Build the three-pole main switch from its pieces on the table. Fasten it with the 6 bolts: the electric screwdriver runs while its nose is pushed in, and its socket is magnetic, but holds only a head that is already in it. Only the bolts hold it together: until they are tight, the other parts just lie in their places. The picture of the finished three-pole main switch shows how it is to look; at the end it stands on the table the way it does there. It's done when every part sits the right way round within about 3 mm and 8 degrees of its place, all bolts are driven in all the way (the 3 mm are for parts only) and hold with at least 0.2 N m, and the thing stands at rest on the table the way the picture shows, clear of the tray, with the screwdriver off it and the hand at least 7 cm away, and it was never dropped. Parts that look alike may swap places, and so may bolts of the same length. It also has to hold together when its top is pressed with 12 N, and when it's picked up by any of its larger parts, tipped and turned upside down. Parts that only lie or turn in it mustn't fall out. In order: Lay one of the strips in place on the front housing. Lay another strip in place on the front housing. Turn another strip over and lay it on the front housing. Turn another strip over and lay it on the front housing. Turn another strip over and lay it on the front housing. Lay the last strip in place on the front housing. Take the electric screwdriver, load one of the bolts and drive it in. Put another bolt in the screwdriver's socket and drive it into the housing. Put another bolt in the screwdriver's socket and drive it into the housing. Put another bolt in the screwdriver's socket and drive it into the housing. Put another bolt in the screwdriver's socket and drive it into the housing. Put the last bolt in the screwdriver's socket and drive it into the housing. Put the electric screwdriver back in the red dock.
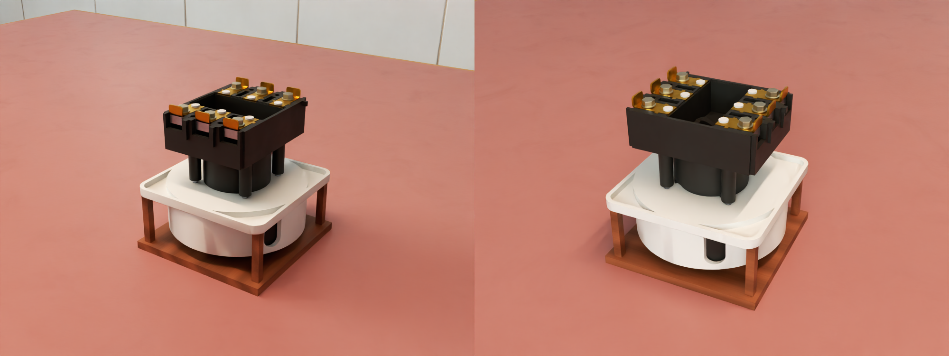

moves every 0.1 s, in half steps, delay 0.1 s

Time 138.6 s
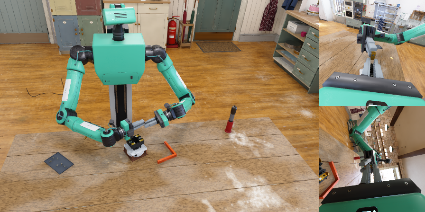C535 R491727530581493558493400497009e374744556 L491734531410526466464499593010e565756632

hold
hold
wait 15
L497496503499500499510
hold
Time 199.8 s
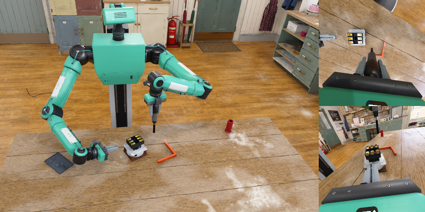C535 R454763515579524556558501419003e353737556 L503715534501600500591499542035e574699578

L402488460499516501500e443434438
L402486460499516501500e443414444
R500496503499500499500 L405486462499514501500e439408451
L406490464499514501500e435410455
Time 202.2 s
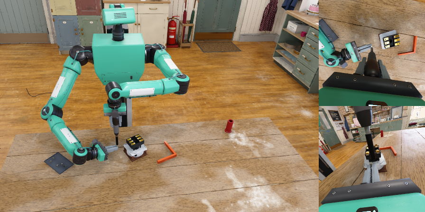C535 R454763515579524556558500419003e353738556 L455721513500600500599500516035e538675553

R506488491
R506486491
R504482496
R501482499
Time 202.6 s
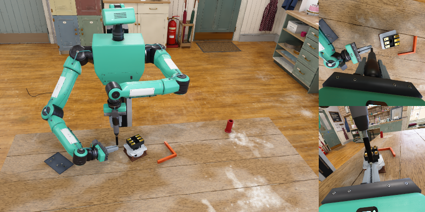C535 R455762513579523557558500419003e354737555 L455721513500600500599500516035e538675553

R501482501 L500496503
R501484501
R501482501
R501486501
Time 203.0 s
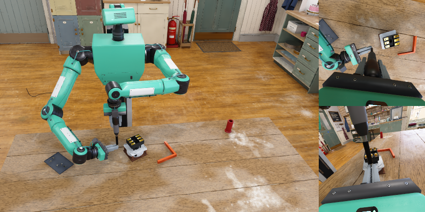C535 R455759512579523557558500419003e354736554 L455720513501600500599500516035e538674553

hold
R501492504
R501492504501500496500
R500492503507500490500
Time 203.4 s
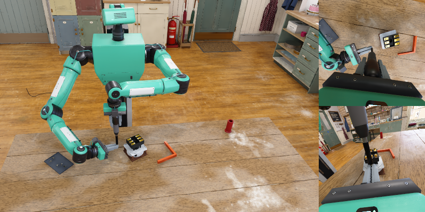C535 R455758513579524556558500419003e354736554 L455720513500600499599500516034e538674553

R500492503513500484500
R501490501513500482500
R503490503511500483500
hold
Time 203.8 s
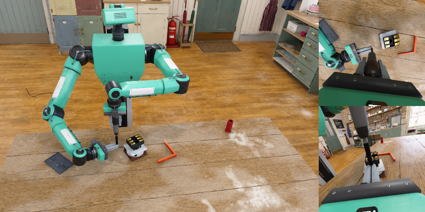C535 R455757513581513557558500418002e356739556 L454720512500600499599500516035e538674553

R501496504
R500502503501500499500
R500506503
R500504503
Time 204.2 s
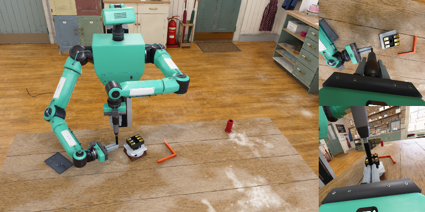C535 R455757513581508558558500418002e357740556 L455720513500600499599500516035e538674553

hold
hold
hold
hold
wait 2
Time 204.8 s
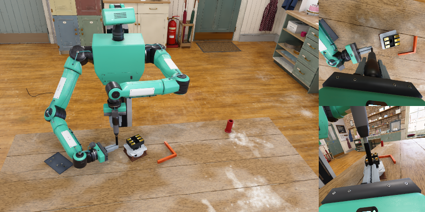C535 R455758513581507558558500418002e357740557 L455721513500600499599500516035e538675553

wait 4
R501498501500500500540
R501498501500500500540
R501498504500500500540
R501498504500500500540
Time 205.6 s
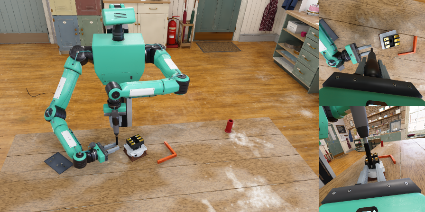C535 R455758513581507558558501418034e357740557 L455721513500600500599500516035e538675553

R500498503500500500540
R500498503500500500520
hold
hold
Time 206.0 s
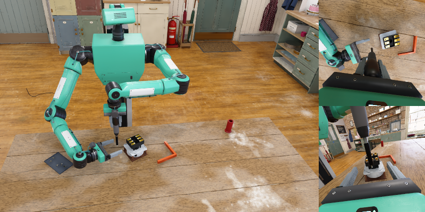C535 R455758513581507558558501418090e357740557 L455721513500600500599500516035e538675553

R503500503499500501500 L503496503
R510504507497500503500 L511494511
R520510517494500506500 L523492523
R536522530492500511500 L538490538
R545530539487500516500 L551492553
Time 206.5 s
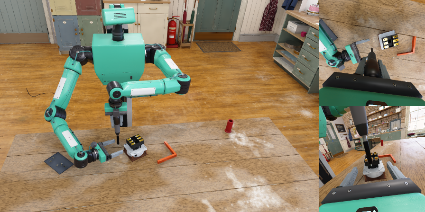C535 R457760514581509558558500418090e358741557 L457721514500600499599500516035e541675554

R551532542487500516500 L564492566501500499500
R550530541489500514500 L570494572
R548522537493500510500 L568496568
R548512534496500507500 L563498562
